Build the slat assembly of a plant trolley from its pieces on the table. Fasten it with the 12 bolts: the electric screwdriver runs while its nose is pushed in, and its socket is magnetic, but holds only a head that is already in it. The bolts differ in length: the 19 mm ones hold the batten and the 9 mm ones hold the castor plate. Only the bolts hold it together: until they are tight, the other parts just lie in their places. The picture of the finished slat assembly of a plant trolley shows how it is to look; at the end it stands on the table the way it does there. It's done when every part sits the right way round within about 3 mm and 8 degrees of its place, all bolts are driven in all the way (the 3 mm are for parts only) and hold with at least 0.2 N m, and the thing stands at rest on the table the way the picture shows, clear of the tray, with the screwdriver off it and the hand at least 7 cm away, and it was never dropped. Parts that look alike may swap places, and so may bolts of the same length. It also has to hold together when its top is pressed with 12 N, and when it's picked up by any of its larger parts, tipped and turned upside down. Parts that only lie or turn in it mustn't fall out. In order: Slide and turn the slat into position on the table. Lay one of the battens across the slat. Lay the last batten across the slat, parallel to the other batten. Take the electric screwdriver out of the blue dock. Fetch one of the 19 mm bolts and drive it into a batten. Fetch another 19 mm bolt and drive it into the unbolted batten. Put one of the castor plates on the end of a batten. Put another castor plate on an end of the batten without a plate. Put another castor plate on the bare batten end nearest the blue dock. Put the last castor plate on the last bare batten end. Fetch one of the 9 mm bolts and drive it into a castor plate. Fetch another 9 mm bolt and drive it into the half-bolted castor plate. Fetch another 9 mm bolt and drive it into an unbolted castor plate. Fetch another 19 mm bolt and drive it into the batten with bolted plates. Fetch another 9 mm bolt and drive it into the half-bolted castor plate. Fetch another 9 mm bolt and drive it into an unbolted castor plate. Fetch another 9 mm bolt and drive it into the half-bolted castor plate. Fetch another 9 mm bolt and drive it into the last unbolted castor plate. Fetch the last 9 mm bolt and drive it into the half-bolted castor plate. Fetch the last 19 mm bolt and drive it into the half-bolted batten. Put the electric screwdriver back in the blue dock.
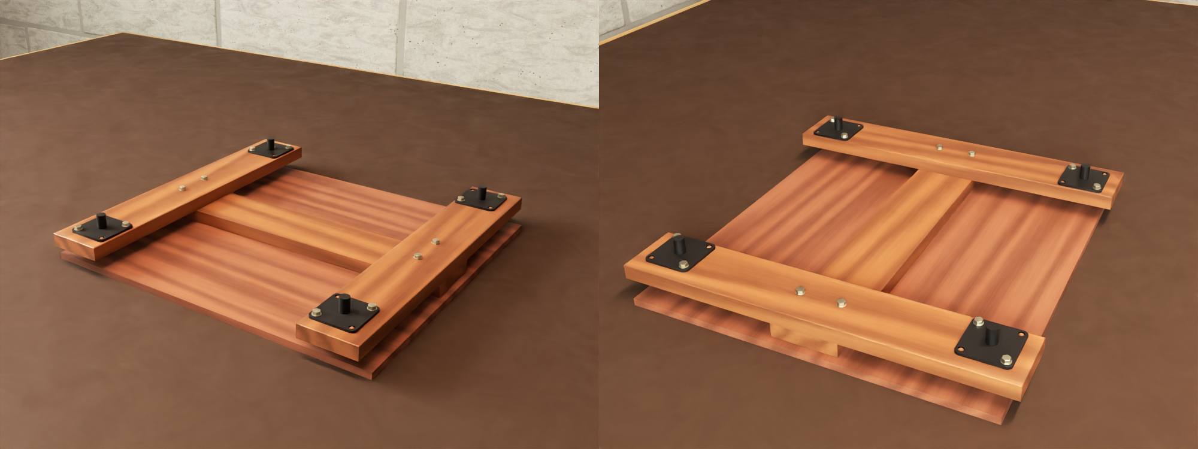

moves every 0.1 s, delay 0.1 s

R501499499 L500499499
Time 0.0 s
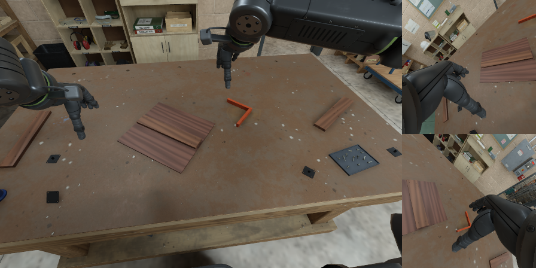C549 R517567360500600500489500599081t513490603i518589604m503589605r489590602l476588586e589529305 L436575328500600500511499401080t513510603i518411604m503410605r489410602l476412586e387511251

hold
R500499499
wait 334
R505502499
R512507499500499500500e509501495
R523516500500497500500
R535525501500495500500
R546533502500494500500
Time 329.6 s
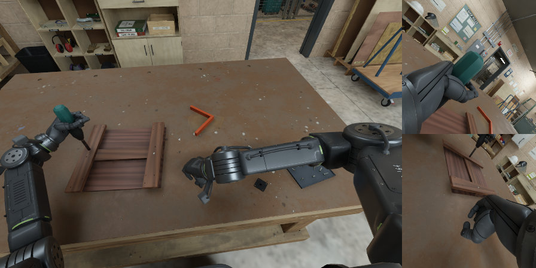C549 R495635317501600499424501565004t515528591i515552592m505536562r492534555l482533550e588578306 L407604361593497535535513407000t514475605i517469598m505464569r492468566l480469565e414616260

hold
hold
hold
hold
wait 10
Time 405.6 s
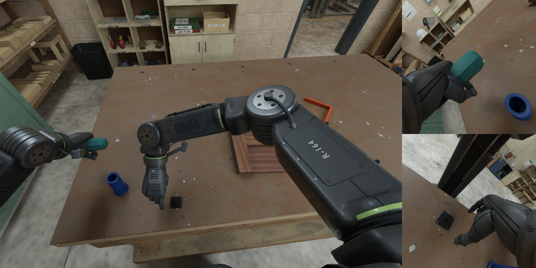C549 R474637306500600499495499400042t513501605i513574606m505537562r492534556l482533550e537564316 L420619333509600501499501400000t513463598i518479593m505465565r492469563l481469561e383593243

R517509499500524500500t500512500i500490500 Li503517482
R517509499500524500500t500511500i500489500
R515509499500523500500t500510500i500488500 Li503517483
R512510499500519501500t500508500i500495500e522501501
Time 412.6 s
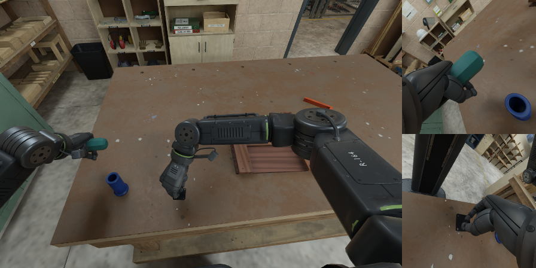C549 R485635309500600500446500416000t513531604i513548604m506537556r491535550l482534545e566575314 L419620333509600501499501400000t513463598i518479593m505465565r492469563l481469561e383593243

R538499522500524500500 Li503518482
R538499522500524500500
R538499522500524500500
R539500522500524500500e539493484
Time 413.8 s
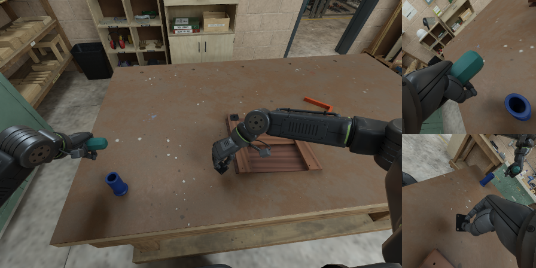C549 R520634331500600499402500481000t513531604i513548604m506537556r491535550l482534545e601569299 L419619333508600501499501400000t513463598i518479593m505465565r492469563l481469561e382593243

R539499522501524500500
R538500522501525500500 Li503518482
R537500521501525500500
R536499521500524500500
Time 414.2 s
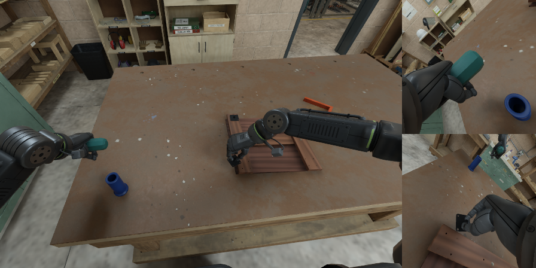C549 R532634338500600500400500507000t513531604i513548604m506537556r491535550l482534545e608567292 L419620333508600501499501400000t513463598i518479593m505465565r492469563l481469561e383593243

R534498520500522499500 Li504518481
R531498518500520499500
R525499514501516500500
R517500510501511500500
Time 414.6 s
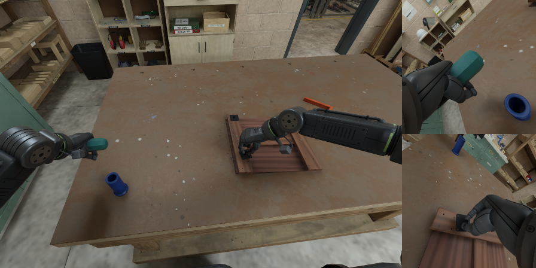C549 R542634345500600499405500532000t513531604i513548604m506537556r491535550l482534545e612566288 L419620333508600501499501400000t513463598i518479593m505465565r492469563l481469561e382593243

R510500505 Li503517482
R505499502500503500500
R502499500 Li503517483
hold
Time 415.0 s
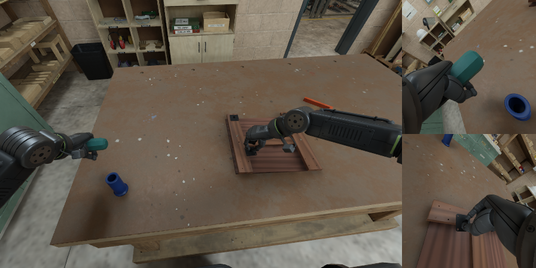C549 R547635348500600500409500541000t513531604i513548604m506537556r491535550l482534545e613565286 L419620333508600501499501400000t513463598i518479593m505465565r492469563l481469561e382593243

hold
Li503518482
hold
hold
Li504518481
hold
hold
Li503518482
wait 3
Li504518481
hold
R498500496
R495501489500502500500 Li503518482
R491502480500503500500
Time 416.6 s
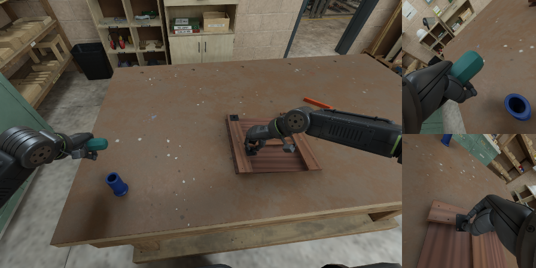C549 R547635347500600500409500541000t513531604i513548604m506537556r491535550l482534545e614565286 L419620333508600501499501400000t513463598i518479593m505465565r492469563l481469561e382593243

R487503472501504500500t500503499e505496494
R486504470
R489505475500503501500 Li504518481
R492507483
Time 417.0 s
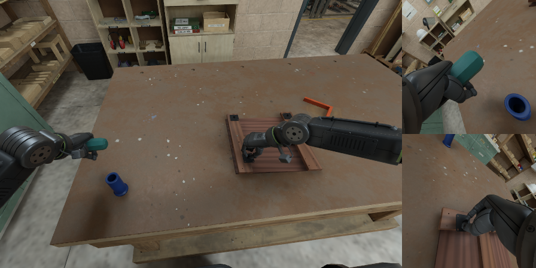C549 R543636340500600501410500544000t513531603i513548604m506537556r491535550l482534545e615564284 L419620333508600501499501400000t513463598i518479593m505465565r492469563l481469561e382593243

R496509490
R499508495 Li503518482
R500506497500500500500
hold
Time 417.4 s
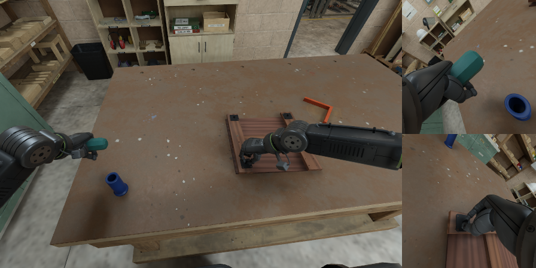C549 R541638337499600500411499546000t513531603i513548604m506537556r491535550l482534545e615565283 L419620333508600501499501400000t513463598i518479593m505465565r492469563l481469561e382593243

hold
Li504518481
hold
hold
Li503518482
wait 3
Li504518481
R501499499500501500500
hold
R501499499500502500500
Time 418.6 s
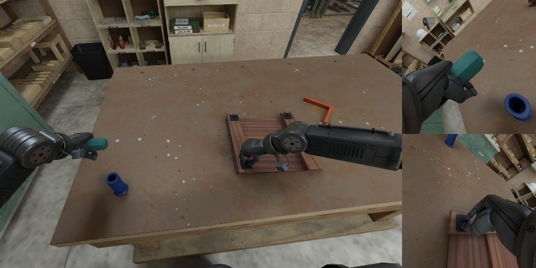C549 R541639337499600500411499546000t513531603i513548604m506537556r491535550l482534545e615565283 L419620333508600501499501400000t513463598i518479593m505465565r492469563l481469561e383593243

R501500499 Li503517482
R500501499
R500501499i500498500 Li503517483
R500501499t500501500i500499500
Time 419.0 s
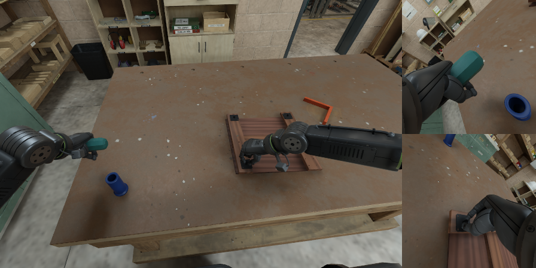C549 R542639337499600500412500547000t513531603i513548604m506537556r491535550l482534545e615565283 L419620333508600501499501400000t513463598i518479593m505465565r492469563l481469561e383593243

Rt500499500i500500499
Ri500501499 Li503518482
Rt500498500i500502500
Rt500498500i500503501
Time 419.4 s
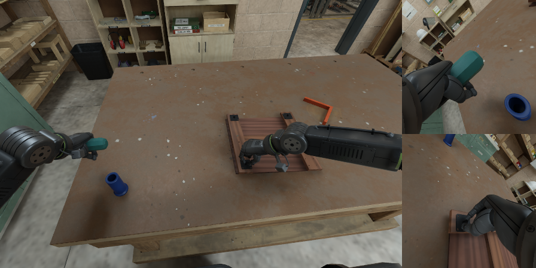C549 R542640337499600500412500547000t512530604i513549604m506537556r491535550l482534545e615566283 L419620333508600501499501400000t513463598i518479593m505465565r492469563l481469561e383593243

Rt500497500 Li504518481
Rt500496500i499502500m500500502r500500502l500499502 Lt502484493i503512489
Rt500496500i499503500m500500504r500499504l500499503 Lt502483491i504514486
Rt500497501m500500505r500499504l500499504
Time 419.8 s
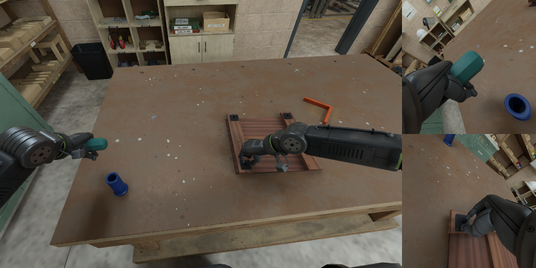C549 R542640337499600500412500547005t512527604i513552605m506537556r491535550l482534545e615566283 L419620333508600501499501400000t514462597i518480593m505465564r492468562l481469561e383593243

Rt500498501i500503501r500499504 Lt503486493i504516484
Rt500498501m500500503l500500502 Lt503487494
Lt503487495
R500495499
R501487500 Li504517483
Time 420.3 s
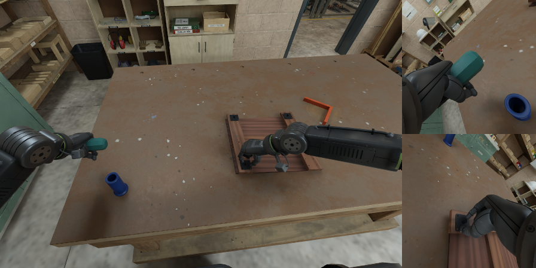C549 R542640337499600500412500547010t512523605i513556606m506536562r491533555l482533549e615566283 L419620333508600501499501400000t513460596i518479593m505465564r492468562l481469561e383593243

R504481508
R510479518
R513482523 Li504518481
R513487523
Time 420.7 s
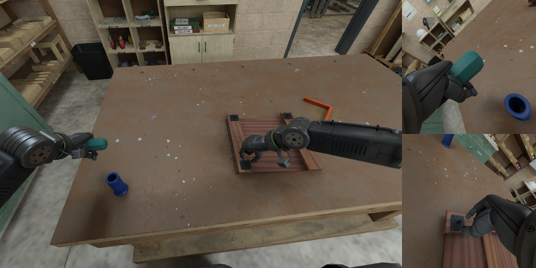C549 R543635339499600500412500547011t512523605i513556606m506536562r491533555l482533550e616564283 L419620333508600501499501400000t513461597i518479594m505465564r492468562l481469561e383593243

R510491516
R506495509
Li504517483
hold
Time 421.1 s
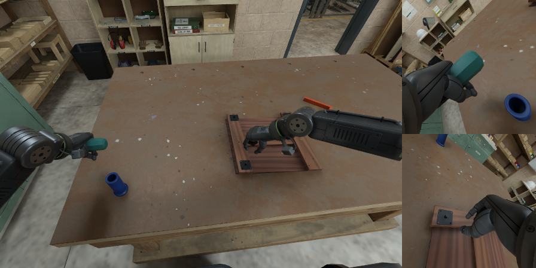C549 R546632345499600500412500547011t512523605i513556606m506536562r491533555l482533550e615563284 L419620333508600501499501400000t513461597i518480593m505465564r492468562l481469561e382593243

hold
R500499499 Li505518480
hold
Li505517481
Li504516483
Li504515484
hold
Li504516483
Li504516484
hold
Li504517482
hold
Li505518480
hold
Lt503487495i504517482
hold
hold
hold
Lt504486494
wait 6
Li504516483
hold
hold
Li504517482
hold
hold
Li505518481
hold
B500498500
Lt504487495i505518480 B500494500
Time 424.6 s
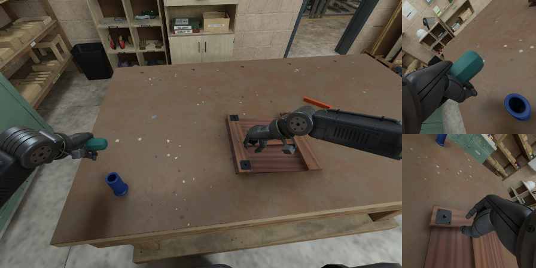C549 R546632345499600500412500547011t512523605i513556606m506536562r491533555l482533550e615563284 L419620333508600501499501400000t513461597i518480593m505465564r492468562l481469561e382593243

B500488500
B500482500
Li504517481 B500476500
Li504517482 B500471500
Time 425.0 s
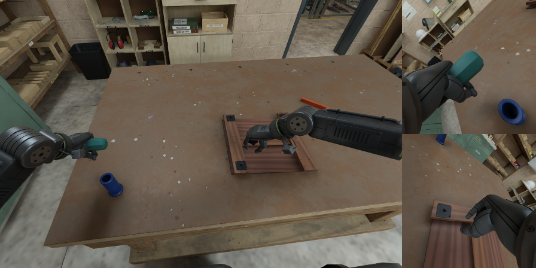C549 R547632345500600500412500547011t512523605i513556606m506536562r491533555l482533550e615563284 L419620333509600501499501400000t513461597i519480592m505465564r492468562l481469561e382593243

B500465500
B500460500
Li505518480 B500455499
B499451499
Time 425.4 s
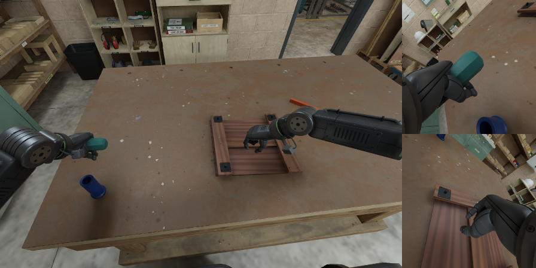C549 R546632345500600500412500547011t512523605i513556606m506536562r491533555l482533550e613563284 L419620333509600501499501400000t513461597i518480593m505465564r492468562l481469561e381593243

B499446500
Li504517481 B500442500
B500439500
Li504517482 B500436499
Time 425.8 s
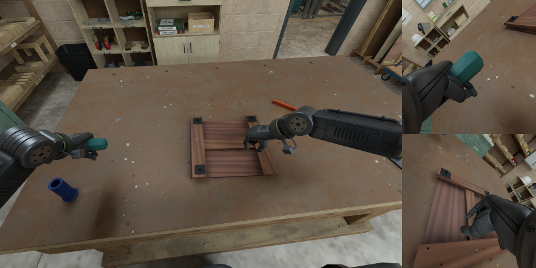C549 R546631346500600500412500547011t512523605i513556606m506536562r491533555l482533550e612563284 L419620333509600501499501400000t513461597i519481592m505465564r492468562l481469561e380593243

B500433500
B500430500
Li505518480 B499428500
B499426499
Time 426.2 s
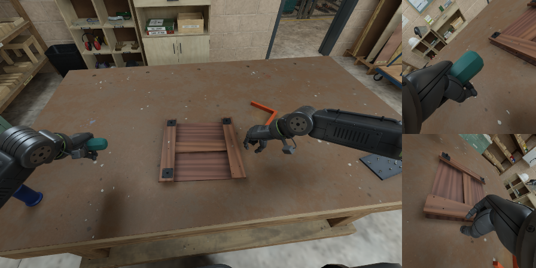C549 R546632345500600500412500547011t512523605i513556606m506536562r491533555l482533550e612563284 L419620333509600501499501400000t513461597i518480593m505465564r492468562l481469561e379593242

B500425499
Li504517481 B500425499
B500425500
Li504517482 B500425500
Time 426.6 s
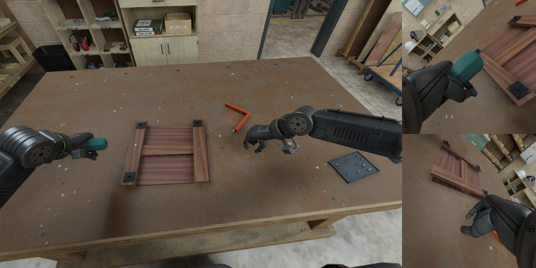C549 R546632345499600500412500547011t512523605i513556606m506536562r491533555l482533550e611563284 L419620333508600501499501400000t513461597i519481592m505465564r492468562l481469561e378593242

Lt504486494 B500426500
B499427499
Li505518480 B499429499
B500431500
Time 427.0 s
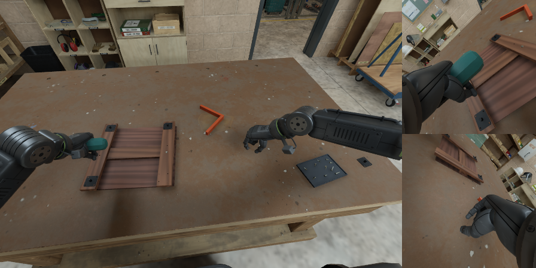C549 R546632345499600500412500547011t512523605i513556606m506536562r491533555l482533550e611563284 L419620333508600501499501400000t513461597i518480593m505465564r492468562l481469561e379593242

B500434500
Li504517481 B500437500
B500440500
Li504517482 B500443500
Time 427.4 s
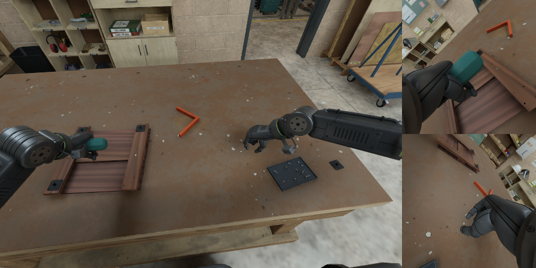C549 R546632345499600500412499547011t512523605i513556606m506536562r491533555l482533550e612563284 L419620333508600501499501400000t513461597i519481592m505465564r492468562l481469561e379593242

B499447499
B499452499
Li505518480 B500457500
B500462500
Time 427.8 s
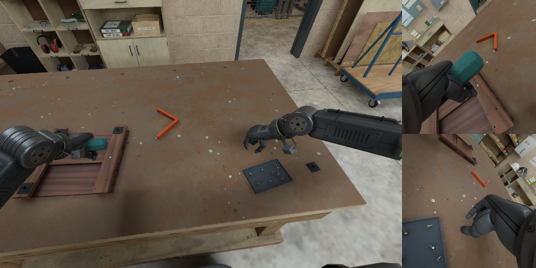C549 R546632345499600500412499547011t512523605i513556606m506536562r491533555l482533550e612563284 L419619333508600501499501400000t513461597i518480593m505465564r492468562l481469561e379593243

B500467500
B500473500
Li504517481 B500478500
B500484500
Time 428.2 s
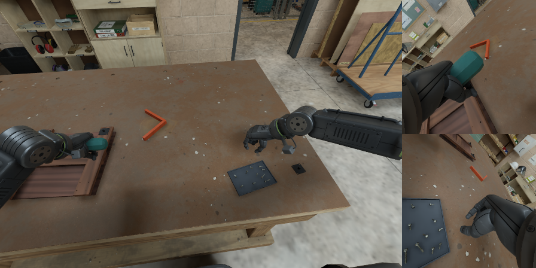C549 R546632345499600500412499547011t512523605i513556606m506536562r491533555l482533550e613563284 L419619333508600501499501400000t513461597i519481592m505465564r492468562l481469561e381593243

Li504517482 B500490500
hold
hold
Lt504487495i505518480
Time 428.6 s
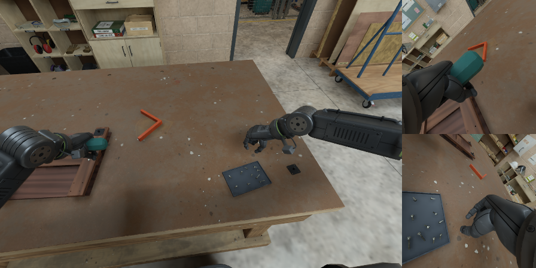C549 R546632345499600500412499547011t512523605i513556606m506536562r491533555l482533550e615563284 L419619333508600501499501400000t513461597i518480593m505465564r492468562l481469561e382593243

hold
hold
hold
Li504517481
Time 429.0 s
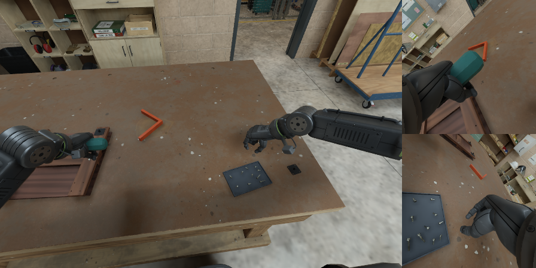C549 R546632345499600500412500547011t512523605i513556606m506536562r491533555l482533550e615563284 L419620333508600501499501400000t513461597i519481592m505465564r492468562l481469561e382593243

Lt504486494
Li504517482
hold
hold
Lt504487495i505518480
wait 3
Lt504486494i504517481
hold
Li504517482
hold
hold
Lt504487495i505518480
hold
R507500498500501500500
R516501498500503500500
R530502497500505500500 Lt504486494i504517481
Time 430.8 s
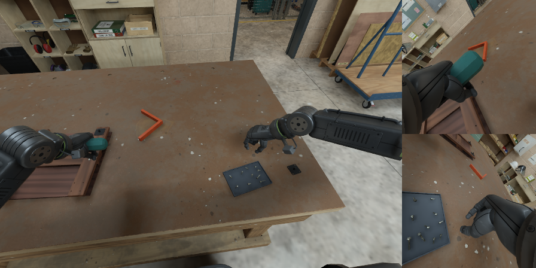C549 R547632345499600500412500548011t512523605i513556606m506536562r491533555l482533550e615563284 L419620333508600501499501400000t513461597i519481592m505465564r492468562l481469561e383593243

R543503496500507500500
R554504495500509500500 Li504517482
R561506494500511500500
R565506494500511500500 Li504517481
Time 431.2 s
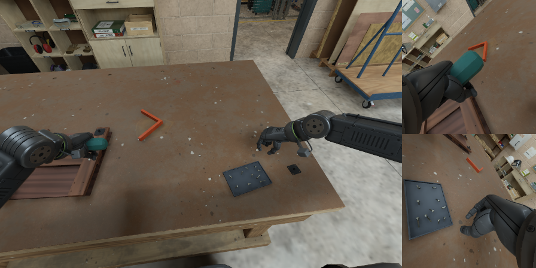C549 R560633344499600500416499554011t512523605i513556606m506536562r491533555l482533550e619563277 L419620333508600501499501400000t513461597i519480593m505465564r492468562l481469561e382593243

R566506494500511499500 Lt504487495i505518480
R563504495500511499500
R558504494500510499500
R547504495500508500500
